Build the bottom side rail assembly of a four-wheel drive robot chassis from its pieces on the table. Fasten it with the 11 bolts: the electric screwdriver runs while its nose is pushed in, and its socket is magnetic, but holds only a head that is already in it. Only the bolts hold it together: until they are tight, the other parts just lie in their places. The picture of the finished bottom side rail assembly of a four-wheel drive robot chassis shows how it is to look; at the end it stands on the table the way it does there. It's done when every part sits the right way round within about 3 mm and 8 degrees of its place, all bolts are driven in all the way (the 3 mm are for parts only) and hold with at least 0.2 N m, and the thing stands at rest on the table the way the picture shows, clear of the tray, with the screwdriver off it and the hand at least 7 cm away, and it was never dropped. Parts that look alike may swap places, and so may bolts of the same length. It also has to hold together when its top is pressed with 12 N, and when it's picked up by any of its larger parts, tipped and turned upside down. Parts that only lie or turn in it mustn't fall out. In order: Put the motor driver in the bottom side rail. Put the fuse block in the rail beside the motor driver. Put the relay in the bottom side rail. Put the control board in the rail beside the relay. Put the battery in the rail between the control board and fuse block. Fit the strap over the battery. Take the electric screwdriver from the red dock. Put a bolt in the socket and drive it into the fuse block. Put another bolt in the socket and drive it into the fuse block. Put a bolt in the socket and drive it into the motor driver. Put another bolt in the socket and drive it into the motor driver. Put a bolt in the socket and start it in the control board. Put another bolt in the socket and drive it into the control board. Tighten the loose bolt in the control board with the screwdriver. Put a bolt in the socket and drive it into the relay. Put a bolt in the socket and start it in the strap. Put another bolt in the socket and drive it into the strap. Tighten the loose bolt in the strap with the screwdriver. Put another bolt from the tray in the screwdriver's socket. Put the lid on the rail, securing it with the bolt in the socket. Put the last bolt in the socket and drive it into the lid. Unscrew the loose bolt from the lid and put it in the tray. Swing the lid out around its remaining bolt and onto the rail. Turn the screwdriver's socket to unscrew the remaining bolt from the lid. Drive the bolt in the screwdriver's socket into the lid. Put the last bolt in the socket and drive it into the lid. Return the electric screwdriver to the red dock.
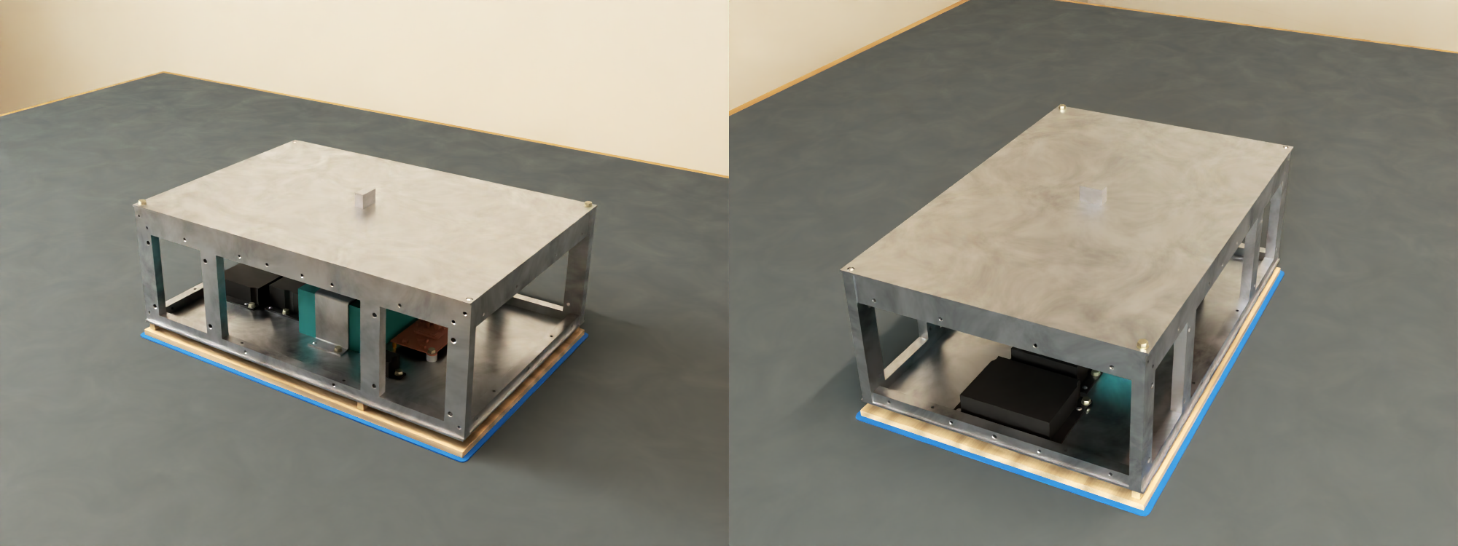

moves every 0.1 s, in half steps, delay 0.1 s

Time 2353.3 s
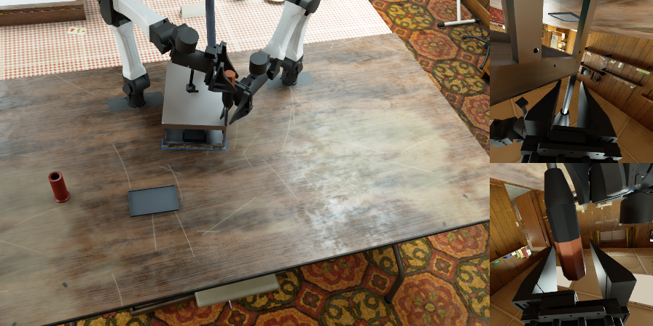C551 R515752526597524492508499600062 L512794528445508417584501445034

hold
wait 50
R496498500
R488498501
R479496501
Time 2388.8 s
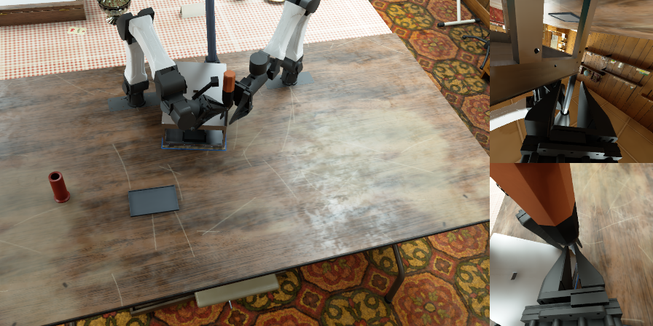C551 R508778527572559535542503409011 L512794528445508417584501445034

hold
hold
hold
hold
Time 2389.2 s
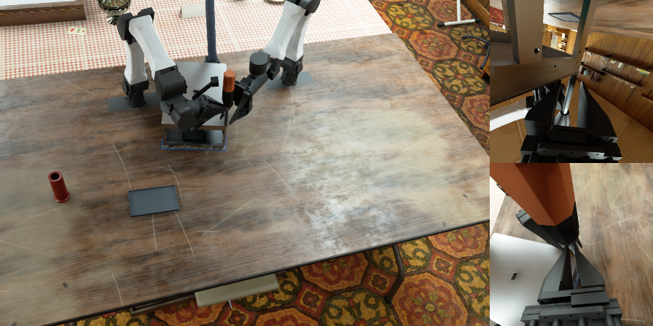C551 R508778527572559535542503409010 L512794528445508417584501445034

hold
hold
hold
hold
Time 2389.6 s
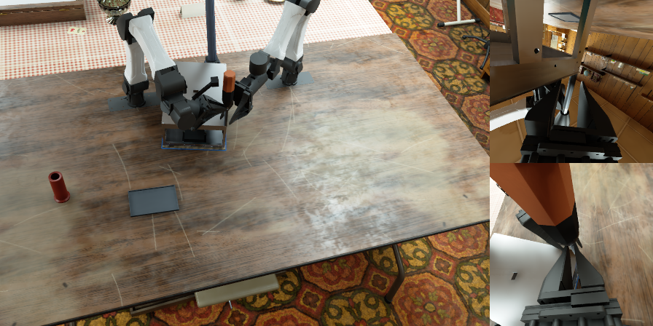C551 R508778527572559535542503409010 L512794528445508417584501445034

hold
hold
hold
hold
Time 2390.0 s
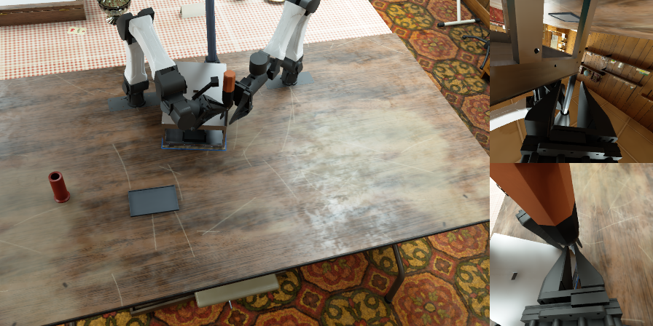C551 R508778527572559535542503409010 L512794528445508417584501445034

hold
hold
hold
hold
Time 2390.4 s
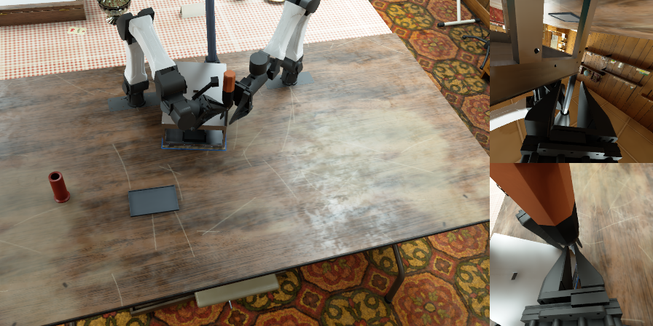C551 R508778527572559535542503409010 L512794528445508417584501445034

hold
hold
hold
hold
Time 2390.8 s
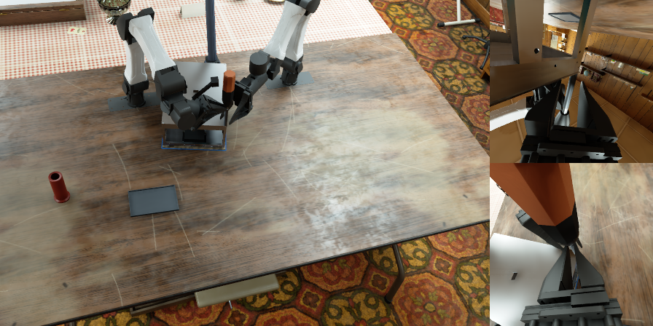C551 R508778527572559535542503409010 L512794528445508417584501445034

hold
hold
hold
hold
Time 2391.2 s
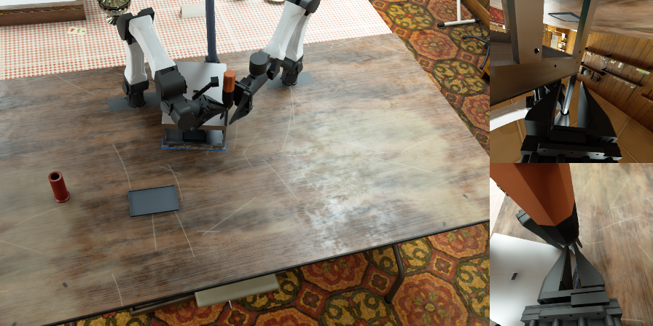C551 R508778527572559535542503409010 L512794528445508417584501445034

hold
hold
hold
hold
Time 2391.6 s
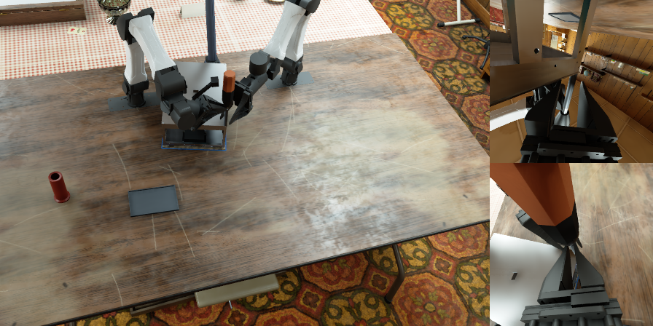C551 R508778527572559535542503409010 L512794528445508417584501445034

hold
hold
hold
hold
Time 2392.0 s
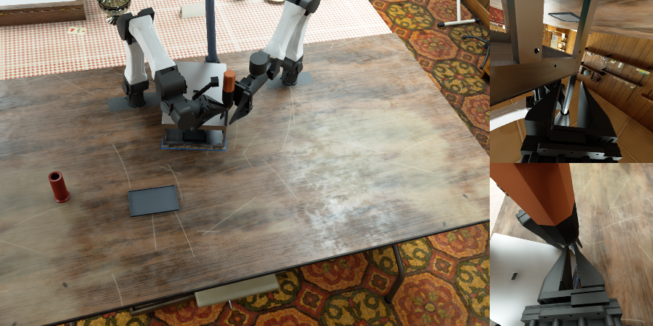C551 R508778527572559535542503409010 L512794528445508417584501445034

hold
hold
hold
hold
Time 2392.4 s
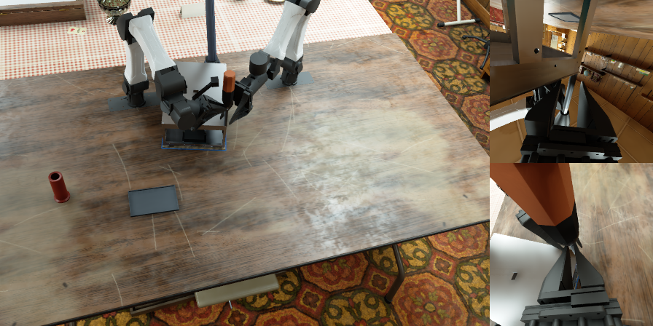C551 R508778527572559535542503409010 L512794528445508417584501445034

hold
hold
hold
hold
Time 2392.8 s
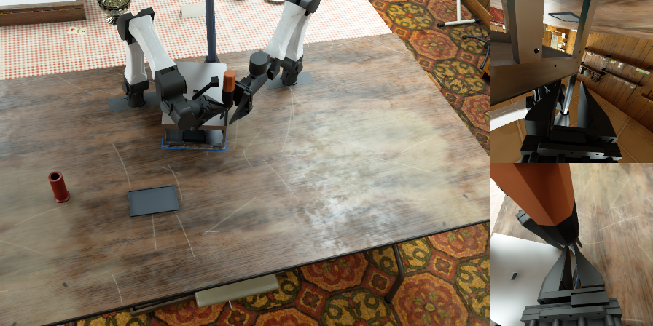C551 R508778527572559535542503409010 L512794528445508417584501445034

hold
hold
hold
hold
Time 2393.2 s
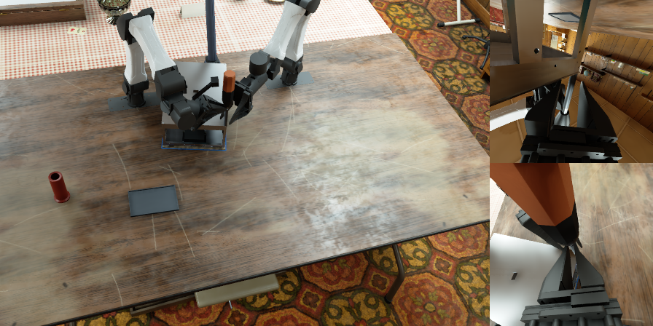C551 R508778527572559535542503409010 L512794528445508417584501445034

hold
hold
hold
hold
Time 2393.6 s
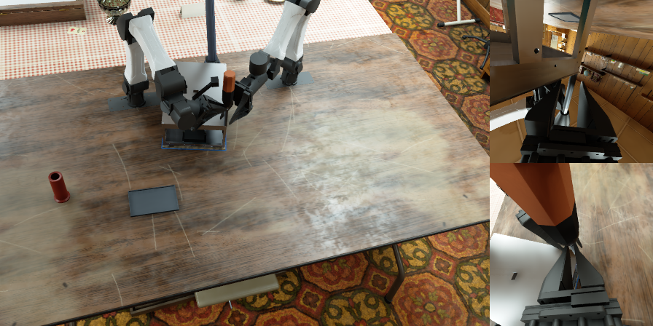C551 R508778527572559535542503409010 L512794528445508417584501445034

hold
hold
hold
hold
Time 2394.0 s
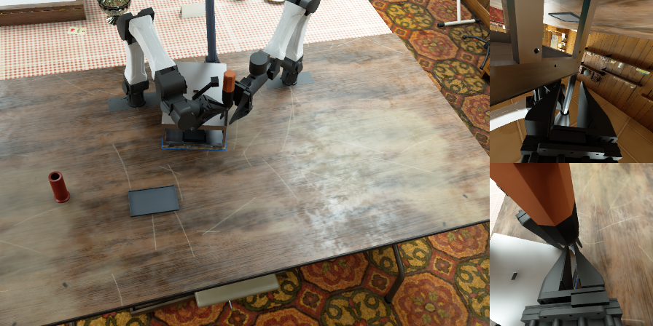C551 R508778527572559535542503409010 L512794528445508417584501445034

hold
hold
hold
hold
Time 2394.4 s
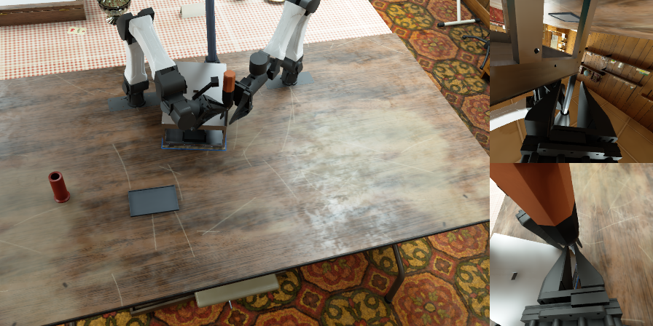C551 R508778527572559535542503409010 L512794528445508417584501445034

hold
hold
hold
hold
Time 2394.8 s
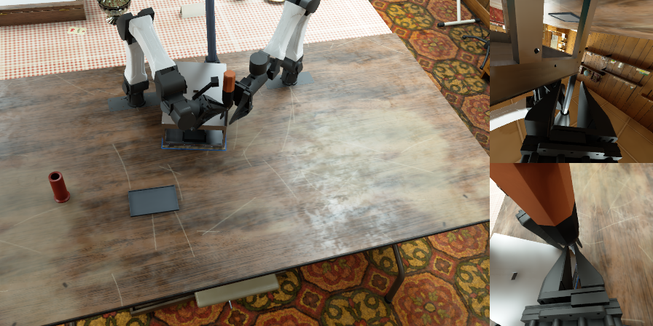C551 R508778527572559535542503409010 L512794528445508417584501445034

hold
hold
hold
hold
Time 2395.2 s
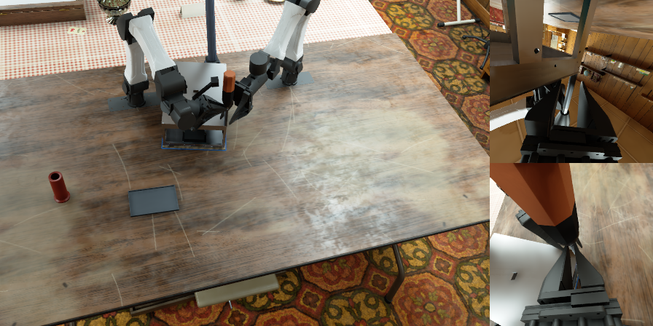C551 R508778527572559535542503409010 L512794528445508417584501445034

hold
hold
hold
hold
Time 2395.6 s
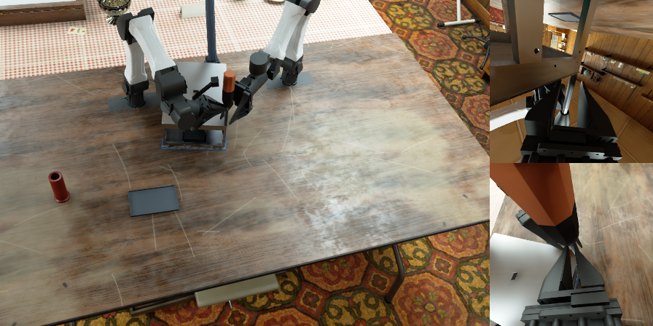C551 R508778527572559535542503409010 L512794528445508417584501445034

hold
hold
hold
hold
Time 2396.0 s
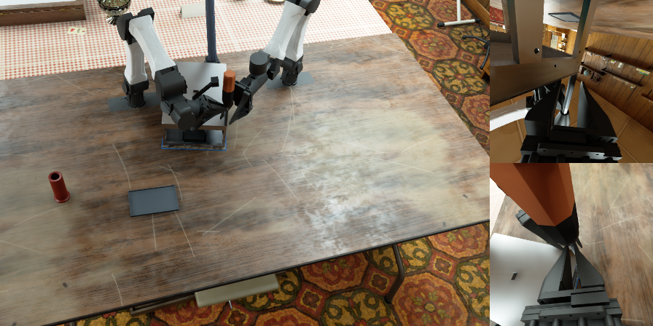C551 R508778527572559535542503409010 L512794528445508417584501445034

hold
R503498499
hold
hold
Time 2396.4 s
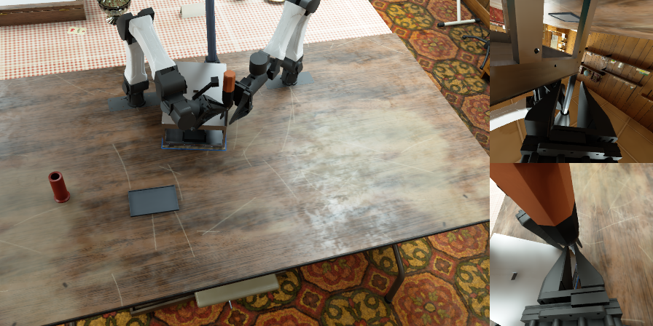C551 R508778527572559535542503409010 L512794528445508417584501445034

hold
hold
hold
hold
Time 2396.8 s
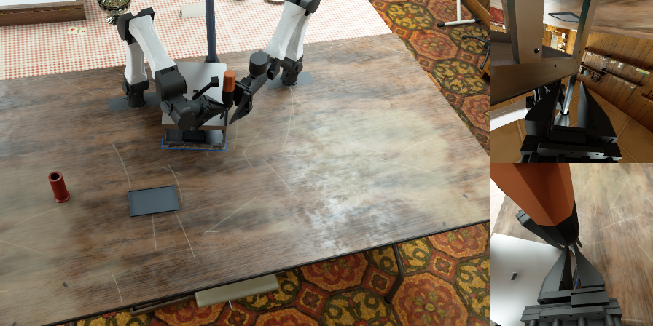C551 R508778527572559535542503409010 L512794528445508417584501445034

hold
hold
hold
hold
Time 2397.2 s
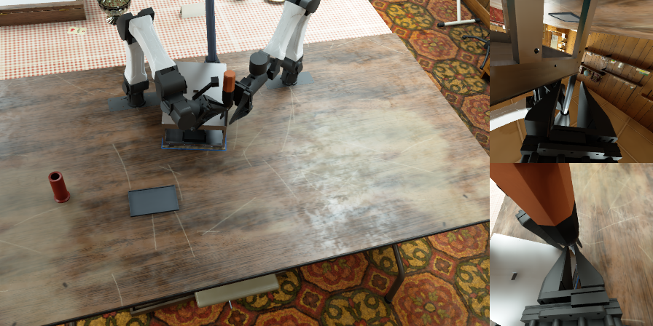C551 R508778527572559535542503409010 L512794528445508417584501445034

hold
R503498499498500499495
R503498499498500499495
R504498497498502499495
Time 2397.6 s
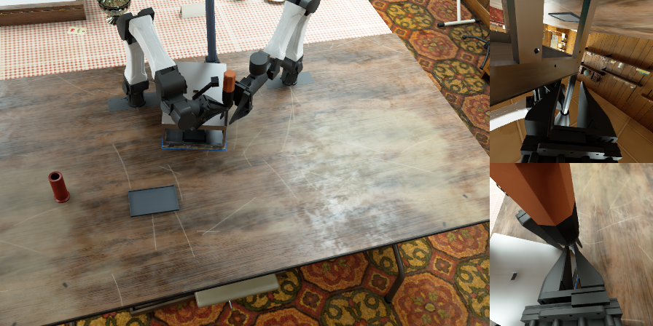C551 R508778527572559535542503409010 L512794528445508417584501445034

hold
hold
R503498499501500498500
hold
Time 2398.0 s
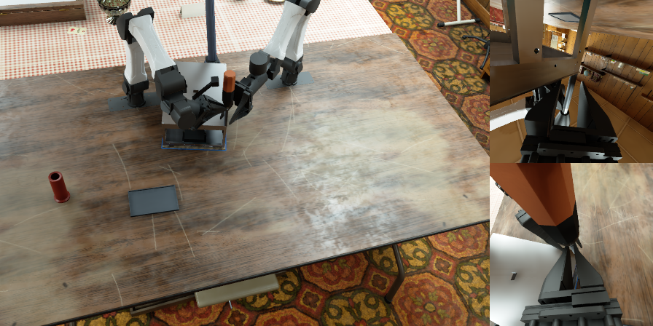C551 R508778527572560535541503409009 L512794528445508417584501445034

hold
hold
hold
hold
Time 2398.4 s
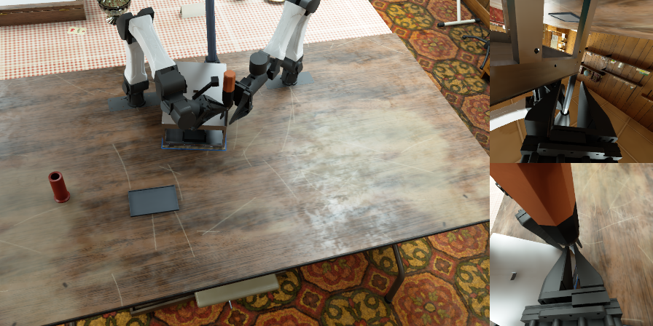C551 R508778527572560535542503409009 L512794528445508417584501445034

hold
hold
hold
hold
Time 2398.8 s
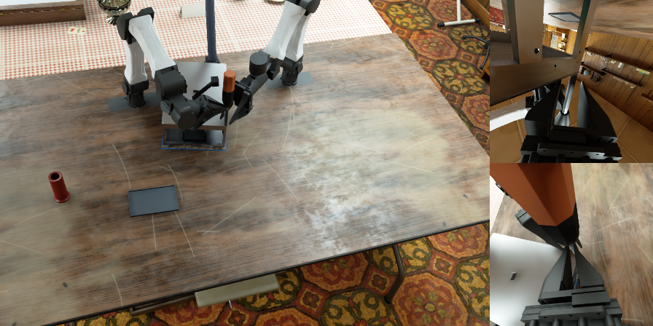C551 R508778527572560535542503409009 L512794528445508417584501445034

R503498499501494498500
R503496499501490498500
R503496499501492498500
R503496499501496498500
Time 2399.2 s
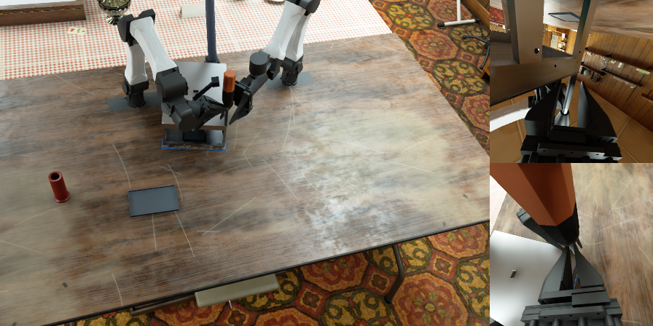C551 R508778527571560538545503411009 L512794528445508417584501445034

hold
hold
hold
hold
